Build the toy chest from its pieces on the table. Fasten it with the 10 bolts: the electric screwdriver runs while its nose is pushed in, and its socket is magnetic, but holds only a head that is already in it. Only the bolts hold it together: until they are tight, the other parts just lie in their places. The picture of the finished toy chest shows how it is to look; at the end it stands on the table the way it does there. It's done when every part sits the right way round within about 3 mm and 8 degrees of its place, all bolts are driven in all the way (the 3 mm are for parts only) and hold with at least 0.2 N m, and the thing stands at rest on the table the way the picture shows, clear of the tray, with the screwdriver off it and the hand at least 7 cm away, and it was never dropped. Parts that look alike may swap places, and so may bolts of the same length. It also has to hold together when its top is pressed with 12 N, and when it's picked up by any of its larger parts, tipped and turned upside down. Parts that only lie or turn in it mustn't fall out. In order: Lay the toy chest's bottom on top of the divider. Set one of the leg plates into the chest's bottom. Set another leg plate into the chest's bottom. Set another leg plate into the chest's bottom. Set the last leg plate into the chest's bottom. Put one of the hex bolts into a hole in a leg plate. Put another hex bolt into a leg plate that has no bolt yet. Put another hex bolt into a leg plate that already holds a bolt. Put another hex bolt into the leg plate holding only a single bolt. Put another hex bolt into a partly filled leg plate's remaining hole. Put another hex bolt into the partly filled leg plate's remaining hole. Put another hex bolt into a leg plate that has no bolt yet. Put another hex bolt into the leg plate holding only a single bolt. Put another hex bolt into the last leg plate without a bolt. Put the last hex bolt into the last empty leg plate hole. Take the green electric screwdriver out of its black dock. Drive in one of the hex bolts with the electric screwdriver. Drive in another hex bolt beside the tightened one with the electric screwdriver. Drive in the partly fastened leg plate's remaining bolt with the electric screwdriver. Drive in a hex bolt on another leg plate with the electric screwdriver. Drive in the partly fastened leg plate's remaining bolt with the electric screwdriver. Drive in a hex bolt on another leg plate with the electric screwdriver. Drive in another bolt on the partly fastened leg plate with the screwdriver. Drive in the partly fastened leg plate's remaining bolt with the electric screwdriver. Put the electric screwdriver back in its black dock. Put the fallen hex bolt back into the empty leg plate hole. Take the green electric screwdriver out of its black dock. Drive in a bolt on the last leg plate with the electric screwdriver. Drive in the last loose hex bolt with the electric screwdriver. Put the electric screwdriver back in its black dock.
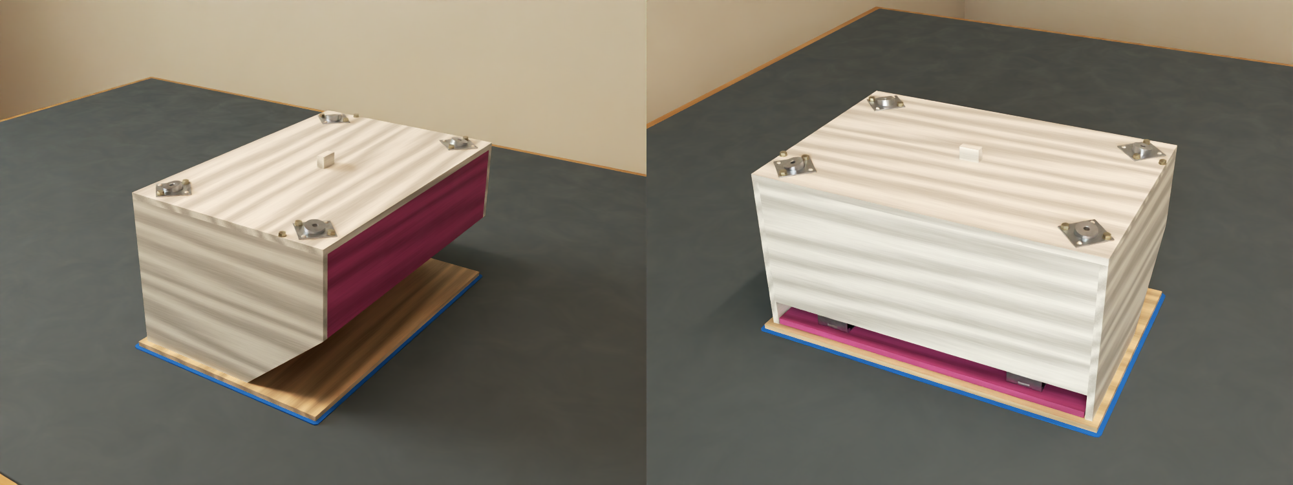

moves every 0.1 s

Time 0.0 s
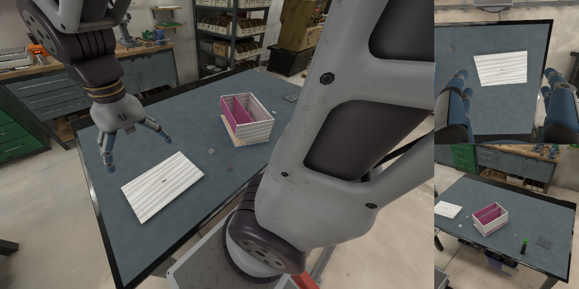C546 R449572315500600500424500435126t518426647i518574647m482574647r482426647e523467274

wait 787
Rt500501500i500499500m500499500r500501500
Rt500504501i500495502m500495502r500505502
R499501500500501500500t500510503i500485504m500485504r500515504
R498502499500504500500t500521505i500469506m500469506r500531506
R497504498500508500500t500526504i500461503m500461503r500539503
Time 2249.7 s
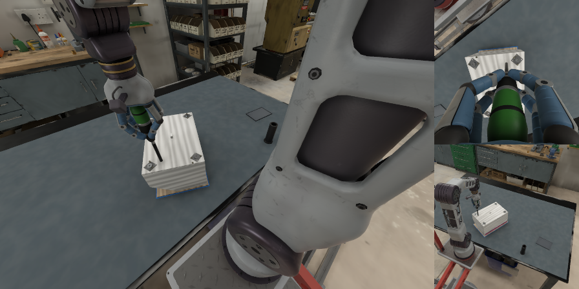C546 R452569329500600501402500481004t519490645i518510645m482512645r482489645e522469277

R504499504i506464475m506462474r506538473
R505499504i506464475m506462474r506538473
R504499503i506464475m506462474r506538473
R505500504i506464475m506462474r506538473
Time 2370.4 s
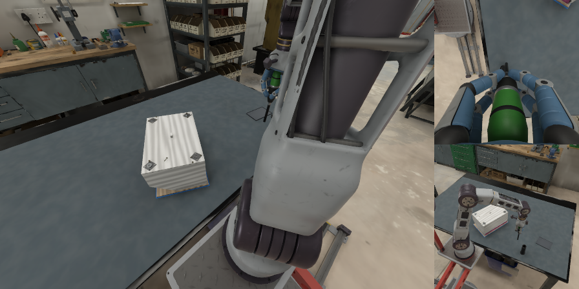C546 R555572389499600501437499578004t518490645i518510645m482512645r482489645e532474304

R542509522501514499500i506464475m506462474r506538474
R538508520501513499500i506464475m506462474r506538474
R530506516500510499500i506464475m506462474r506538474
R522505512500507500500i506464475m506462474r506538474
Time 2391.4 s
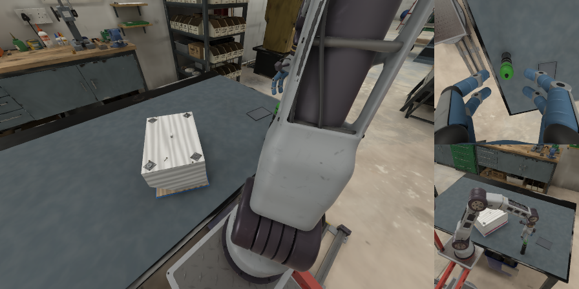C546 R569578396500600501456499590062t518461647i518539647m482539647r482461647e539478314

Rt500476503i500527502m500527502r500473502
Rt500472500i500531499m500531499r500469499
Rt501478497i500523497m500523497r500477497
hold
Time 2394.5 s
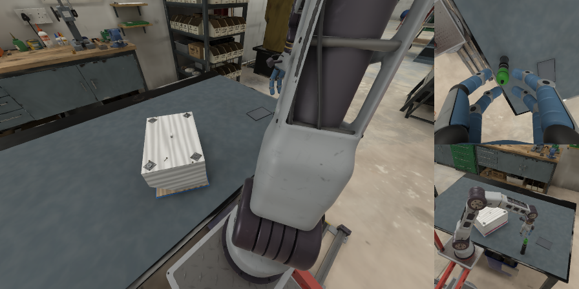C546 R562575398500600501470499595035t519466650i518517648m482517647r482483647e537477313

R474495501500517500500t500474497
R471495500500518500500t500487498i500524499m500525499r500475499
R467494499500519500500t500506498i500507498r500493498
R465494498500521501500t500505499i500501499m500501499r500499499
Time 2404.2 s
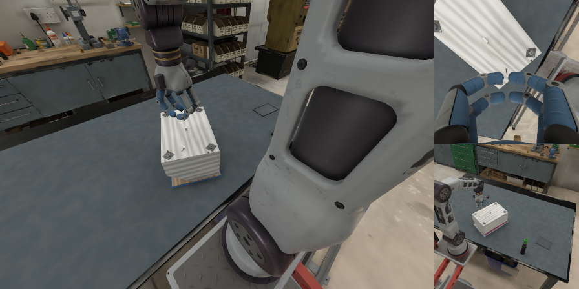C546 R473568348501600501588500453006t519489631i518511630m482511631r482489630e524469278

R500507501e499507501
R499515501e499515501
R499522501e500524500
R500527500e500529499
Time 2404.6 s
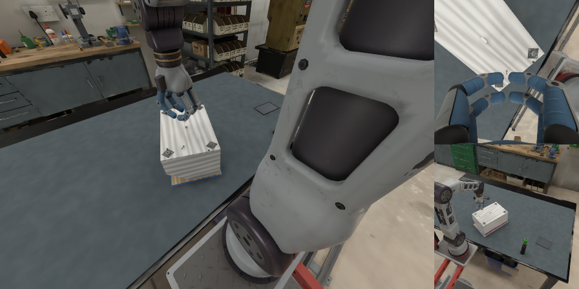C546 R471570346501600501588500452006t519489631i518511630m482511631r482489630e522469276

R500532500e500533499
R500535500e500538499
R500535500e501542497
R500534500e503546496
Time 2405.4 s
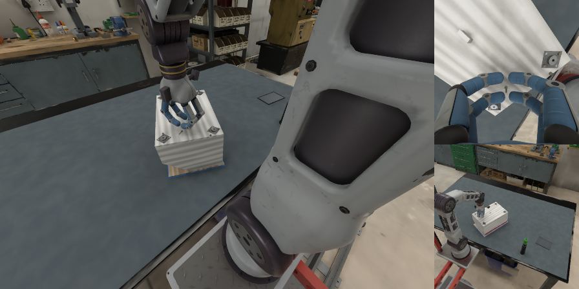C546 R473574341500600502588500453006t519489631i518511630m482511631r482489630e523469272

Re504527494
hold
R500500500
hold
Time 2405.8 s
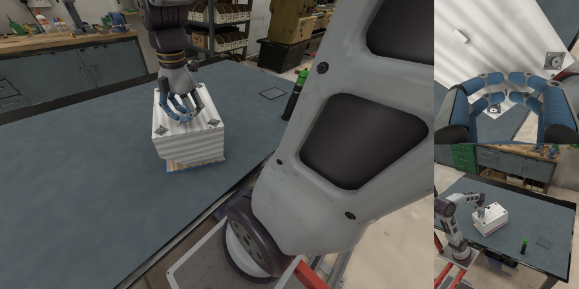C546 R474566339501600501588500453006t519489631i518511630m482511631r482489630e525466269

hold
hold
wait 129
R500501500
R500503500
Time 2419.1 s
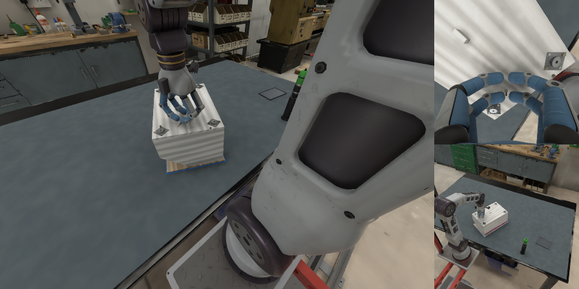C546 R474567339501600501588500453006t519489631i518511630m482511631r482489630e525466269

R499505500
R499506500501499500500
R499506500
R500505500
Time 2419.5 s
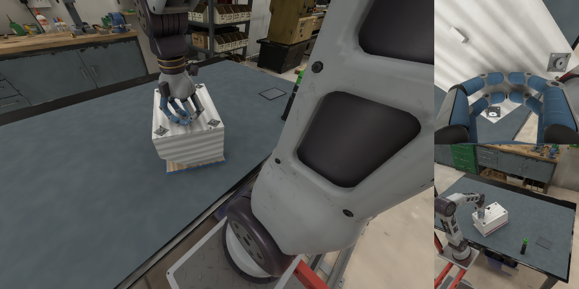C546 R473569339501600502589500454006t519489631i518511630m482511631r482489630e524466270

R500503500
R500501500
hold
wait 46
Rt500503500i500498500m500497500r500502500
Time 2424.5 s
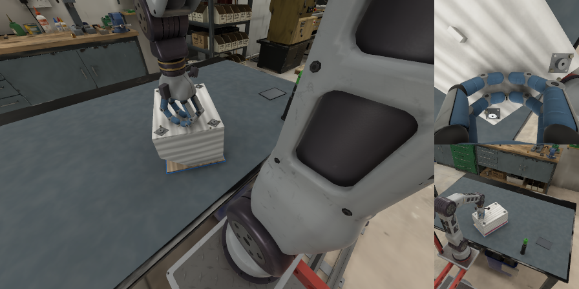C546 R473570339501600502589500454006t519489631i518511630m482511631r482489630e524466270

Rt500506500i500495500m500495500r500505500
Rm500495500
Rt500505500i500495500m500499500r500501500
Rt500500499i500499499m500497498r500502498
hold
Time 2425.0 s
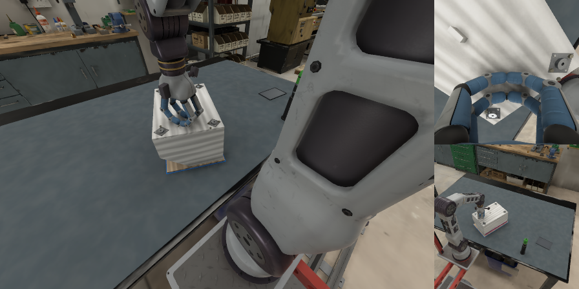C546 R473570339501600502589500454000t519493631i518507631m482508631r482491631e524466270

hold
Rt500500499
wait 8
R500499500
R500496500
R500494500
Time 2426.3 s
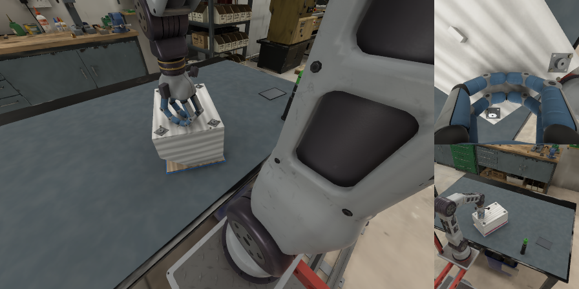C546 R473569339501600502589500454000t519493630i518507630m482508631r482490631e524466270

R500493500
R500494500
R500495500
R499496500
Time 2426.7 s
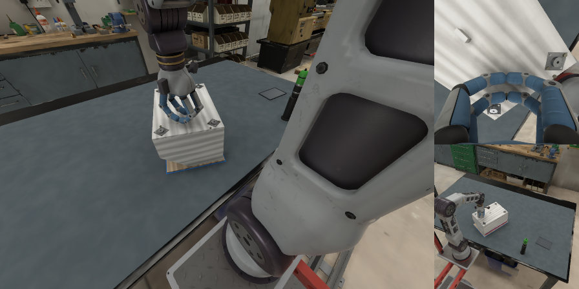C546 R473567339501600502589500454000t519493630i518507630m482508631r482490631e525466269

hold
hold
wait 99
R500499500t500501499i500498499m500496498r500504498
R500497500500499500500
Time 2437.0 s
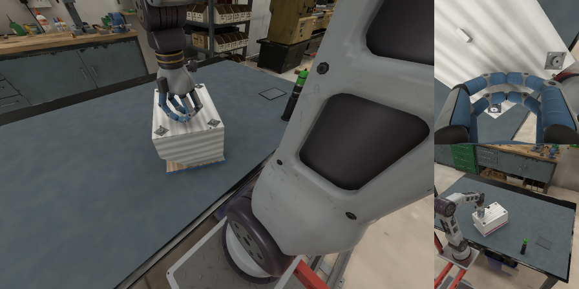C546 R473566339501600502589500454000t519493630i518507630m482508631r482491631e525466269

R499493500499495499500
R497488501499490498500
R494485502498483496500
R492484502498477494500
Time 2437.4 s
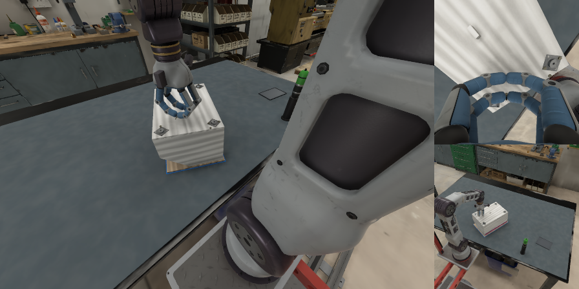C546 R472561340503600501594497466000t519493630i518507630m482508631r482491631e524466269

R490487501497471493500
R490489500496468493500
R490492500495467492500
R490494499495468492500
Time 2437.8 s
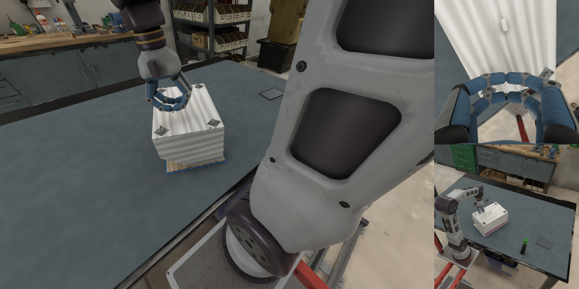C546 R469557340513599500599487508000t519493630i518507630m482508631r482491631e521466274

R489496497494468493500
R489497496493467493500
R490498495493467492500
R491499494493468492500
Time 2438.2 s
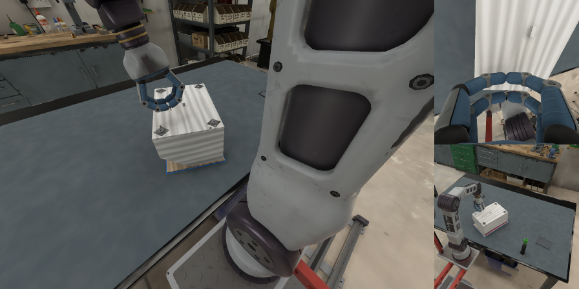C546 R465555338524597500583479552000t519493630i518507630m482508631r482491631e516467278

R492500493492468492500
R492501492491468492500
R493501491491468492500
R494501491491469492500
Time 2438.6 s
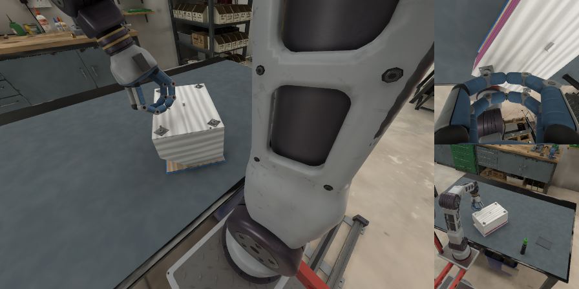C546 R462555335535594502549480585000t519493630i518507630m482508631r482491631e511467280

R495502491490469491500
R496503490489469491500
R497503490489469491500
R498503489488470491500
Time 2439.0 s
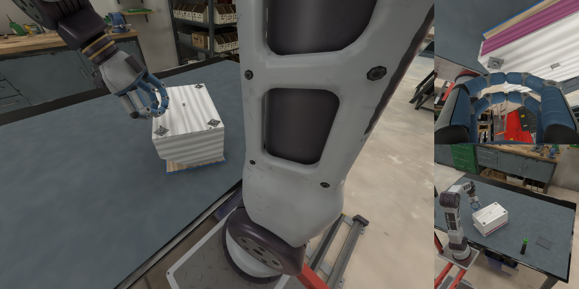C546 R460556331544589507506490599000t519493630i518507630m482508631r482491631e508468280

R499503490488470490500
R501502490487470489500
R501502490487470489500
R502502490487471489500
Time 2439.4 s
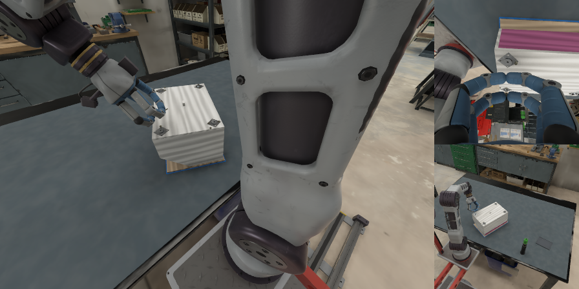C546 R461557328553584512465509593000t519493630i518507630m482508631r482491631e505468280

R503502491486472489500
R504502491486472488500
R505501492486472487500
R505500492485472487500
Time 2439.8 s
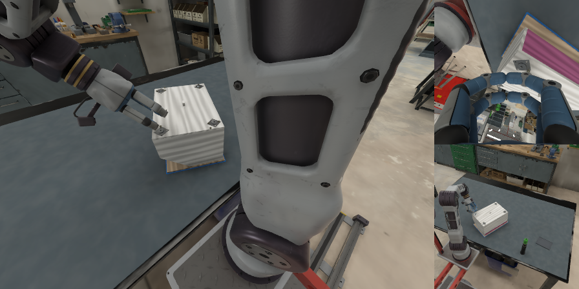C546 R462557324560577519435533569000t519493630i518506630m482508631r482491631e503468279

R505500494485473486500
R506500494485473485500
R507500495485473485500
R507499496484474485500
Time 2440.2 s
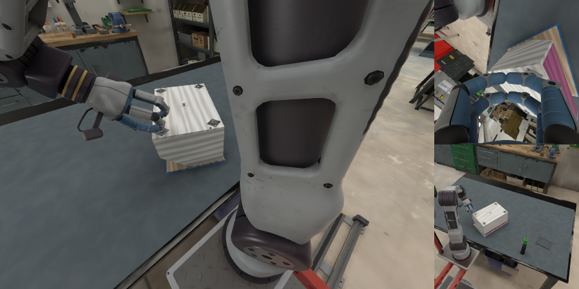C546 R465557322566570528425558532000t519493630i518506630m482508631r482491631e502469278

R506498497484475484500
R506498498484475483500
R505498498484476483500
R505498499484476482500
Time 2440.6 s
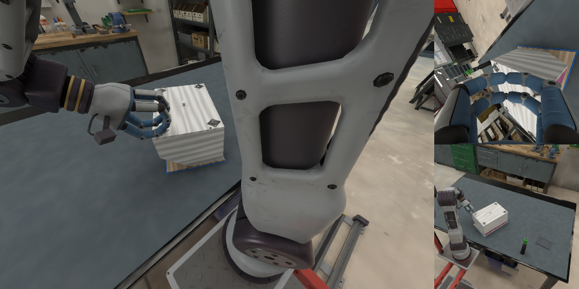C546 R468556321569561537437577491000t519493630i518506630m482508631r482491631e502469276

R504497500484477481500
R504498501484477480500
R503498502484478480500
R502497502484478479500
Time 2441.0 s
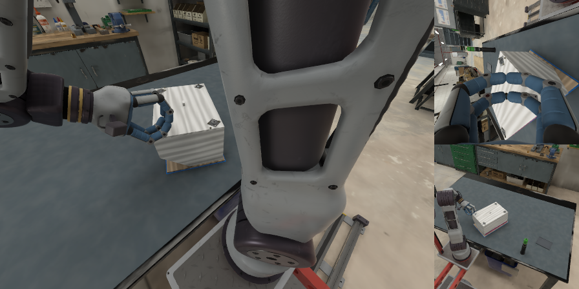C546 R469555322571552548467584457000t519493630i518506630m482508631r482491631e500469275

R501497503484479479500
R500497503484479478500
R500498504485480477500
R498498504485480476500
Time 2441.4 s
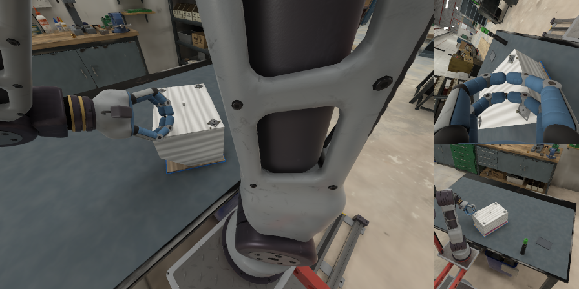C546 R469553323570542558508576435000t519493630i518506630m482508631r482491631e499469275

R497499505485481476500
R496500505485482475500
R495500504486483475500
R493501503486483474500
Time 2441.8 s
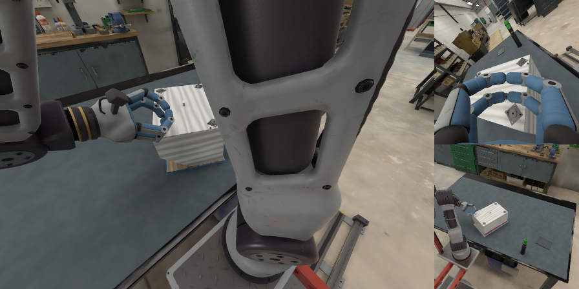C546 R468553326566531568548551429000t519493630i518506630m482508631r482491631e496470274

R493501503487484473500
R492503503488485473500
R493504503489486475500
R494504502490488478500
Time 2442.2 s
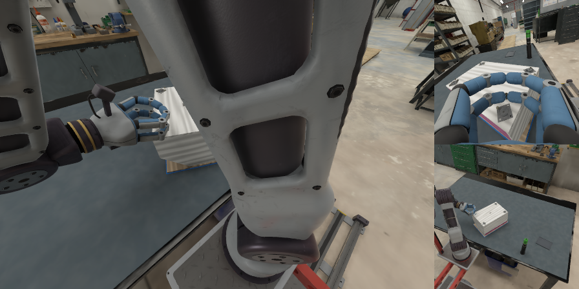C546 R465554327560520577576516437000t519493630i518506630m482508631r482491631e491471273

R495503501493492483500
R496503501496495490500
R498502501498497495500
hold
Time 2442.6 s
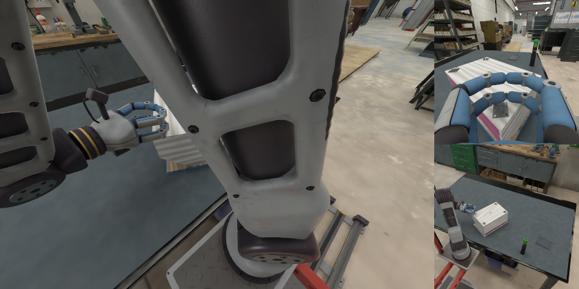C546 R463555328556516581582498443000t519493630i518506630m482508631r482491631e488472273

hold
hold
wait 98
R500502499500500501500
R499503498499500502500
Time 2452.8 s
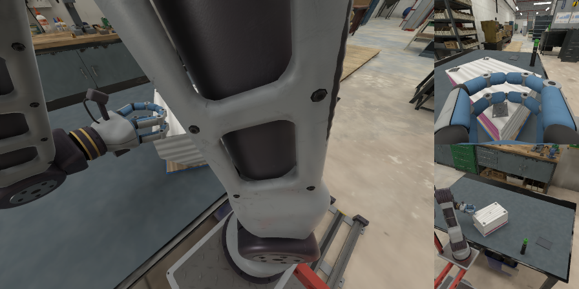C546 R463555327556517581582499443000t519493630i518506630m482508631r482491631e488472273

R497505497497501503500
R496507496496501505500
R496509496496500505500
R498509497497500504500
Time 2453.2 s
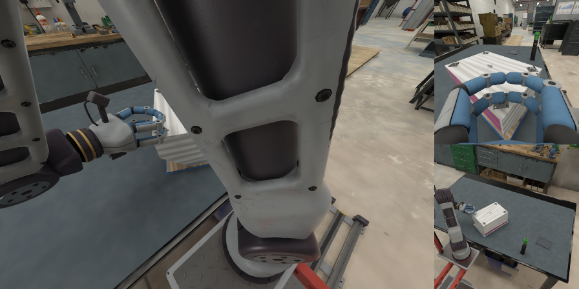C546 R462558326555524580582501443000t519493630i518506630m482508631r482491631e489472273

R498509498498500503500
R499507498
hold
R500502499
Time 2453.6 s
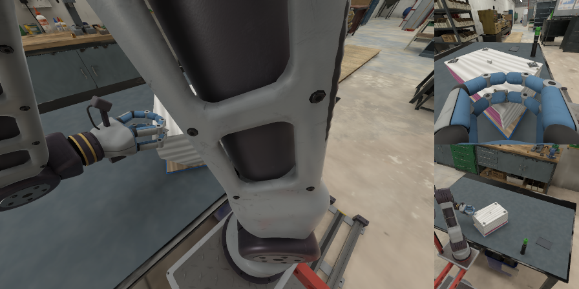C546 R461560325555526579582502443000t519493630i518506630m482508631r482491631e488472272

R500501500
hold
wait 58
R500501500499500499500
R500502500
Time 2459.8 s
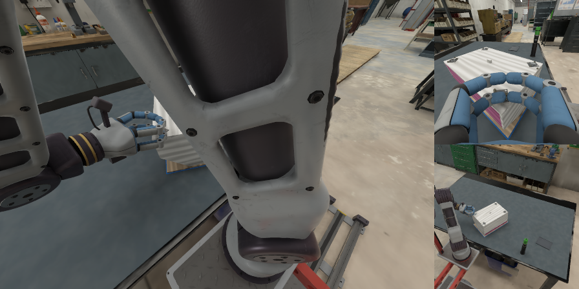C546 R461561325555526579582501443000t519493630i518506630m482508631r482491631e488472272

hold
hold
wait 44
R500503500e502504500
R500505500
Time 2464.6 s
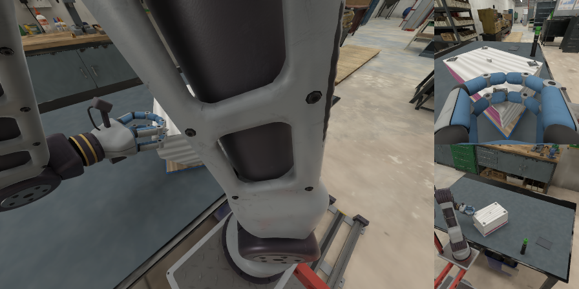C546 R461562325555526579582500443000t519493630i518506630m482508631r482491631e487472273

R500504500
hold
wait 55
Rt500499500i500500499m500498498r500503498
Rt500497500i500503500m500501499r500500499
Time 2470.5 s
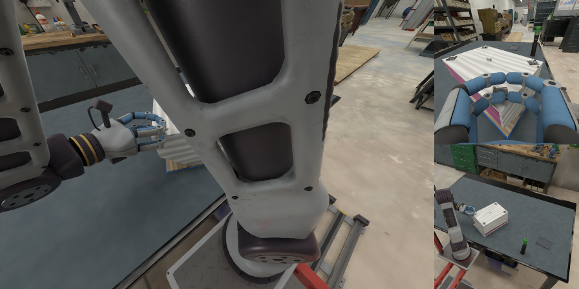C546 R461561325555526579582500443000t519492630i518507629m482508631r482491631e487473272

Rt500495501i500506501m500504500r500497500
Rm500504500
hold
hold
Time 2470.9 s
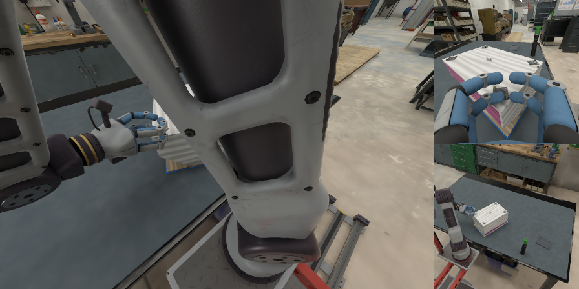C546 R461561325555526579582500443008t519488631i518512631m482512631r482488631e487473272

hold
hold
hold
hold
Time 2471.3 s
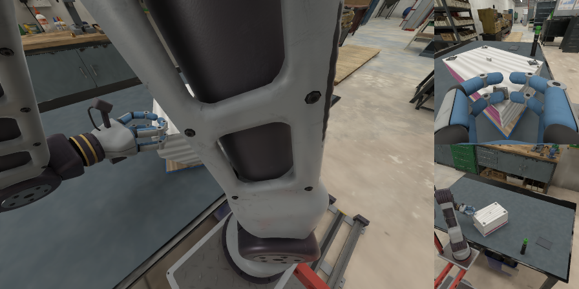C546 R461561325555526579582500443009t519488631i518512631m482513631r482488631e487473272

hold
hold
hold
hold
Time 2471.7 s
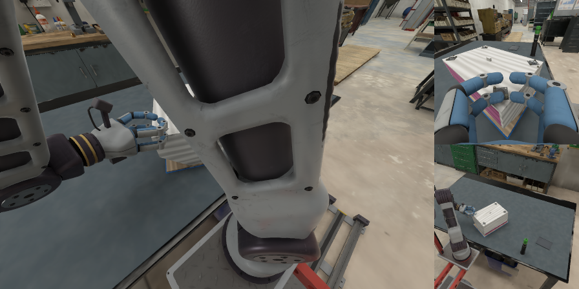C546 R461561325555526579582500443009t519488631i518512631m482513631r482488631e487473272

hold
hold
hold
hold
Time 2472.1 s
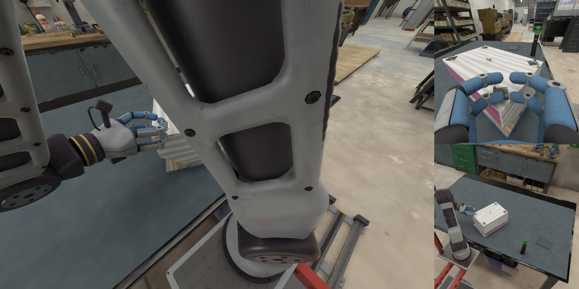C546 R461561325555526579582500443009t519488631i518512631m482513631r482488631e487473272

hold
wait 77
R500498500
R501495500
R501492501500501500500
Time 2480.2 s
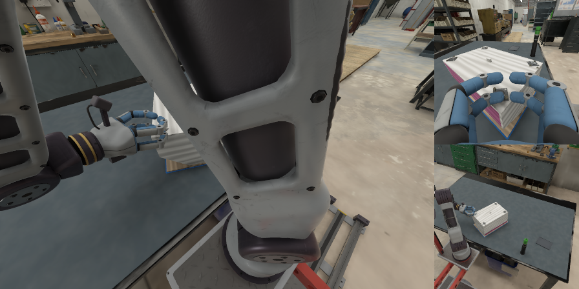C546 R461560325555526579582500443009t519488631i518512631m482513631r482488631e488472272

R504490503499504502500
R509489507499509504500
R518488512498515506500t500499500i500501500m500501500r500499500
R526489519496521509500
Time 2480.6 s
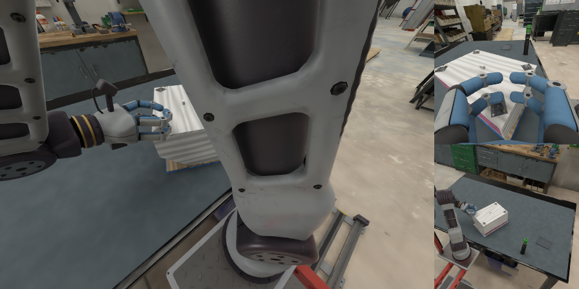C546 R467556328565532569572504431009t519487631i518513631m482513631r482487631e493471274

R534489524496526512500t500498500i500502500m500502500r500498500
R541490528496529514500t500497500i500503500m500503500r500497500
R544491529497529514500
R545491530498528514500t500496500i500505500m500504500r500495500
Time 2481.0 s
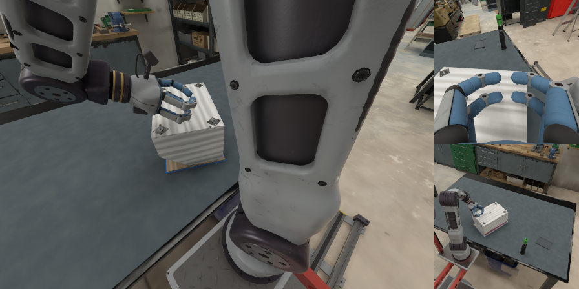C546 R483553339578549538539510408015t519484631i518515631m482516631r482485631e503469280

R544492529499527513500t500498500i500502500m500502500r500498500
R545493529500526513500t500496500i500505500m500505500r500495500
R545493528501526513500t500499500i500501500m500502500r500499500
R546493528502525513500t500496500i500504500m500504500r500496500
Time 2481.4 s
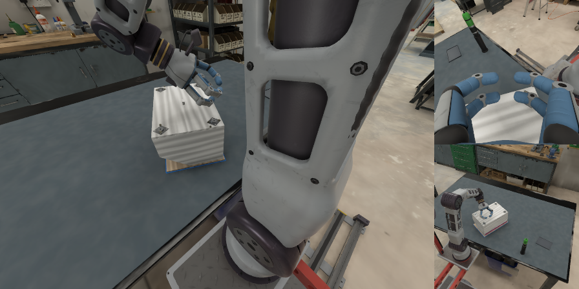C546 R501550349576564509500513401022t519481631i518519631m482519631r482481631e511468283

R547494528503525513500t500498500i500501500m500501500r500499500
R547495529504524512500t500495500i500505500m500504500r500495500
R547495529504524512500t500499500i500502500m500501500r500498500
R548495529505524512500t500496500i500505500m500505500r500495500
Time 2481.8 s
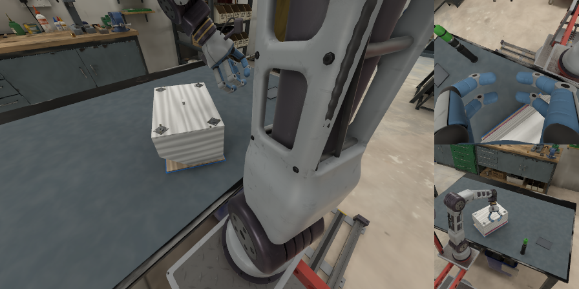C546 R520548360563577487464514408030t519477631i518523631m482522631r482477631e516468287

R549494529506524512500t500499500i500501500m500502500r500499500
R548494529506524511500t500496500i500504500m500505500r500496500
R547494528507523511500t500499500i500501500m500501500r500499500
R546496528508523511500t500496500i500504500m500504500r500496500
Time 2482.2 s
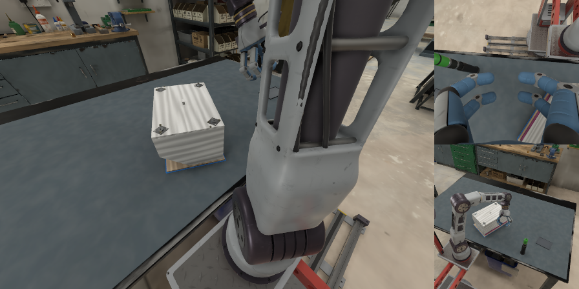C546 R539546372543587476433513427036t519474631i518526631m482526631r482474631e520469294

R546496527509523510500t500499500i500501500m500501500r500499500
R546496528509524510500t500496500i500505500m500504500r500495500
R547494527510524509500t500499500i500501500m500501500r500499500
R547495526511524509500t500496500i500504500m500504500r500496500
